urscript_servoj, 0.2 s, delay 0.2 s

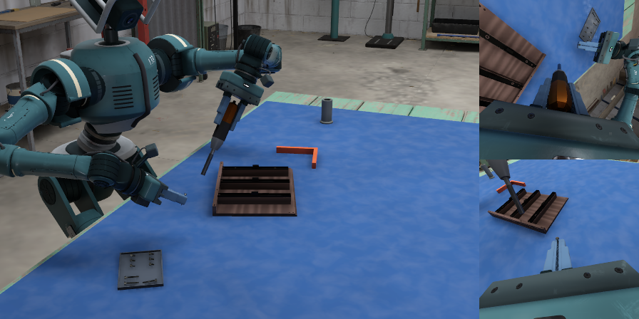R joints 57 71 -63 103 -56 46 -61, 491 -224 98, 33 78 -54, 93 -36 5, 2. L joints 95 23 -75 84 -67 81 37, 470 -26 230, -10 -54 -84, -42 -74 53, 32. Torso joints 268. Base. Camera 1478 -1224 747, -58 73 -37, 78 62 -1
servoj([0.9914, 1.2437, -1.1070, 1.8057, -0.9816, 0.7988, -1.0603]) # right
rq_move(251) # right
servoj([1.6575, 0.3955, -1.3065, 1.4707, -1.1717, 1.4122, 0.6535]) # left
rq_move(182) # left
set_torso([0.268])
set_base([0.000, 0.000, 0.0000])

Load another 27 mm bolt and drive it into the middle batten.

servoj([0.9649, 1.2343, -1.0728, 1.8296, -0.9610, 0.7802, -1.2340]) # right
rq_move(255) # right
servoj([1.6715, 0.2837, -1.3263, 1.4110, -1.2310, 1.2602, 0.7942]) # left
rq_move(255) # left
set_torso([0.269])
set_base([0.000, 0.000, 0.0004])
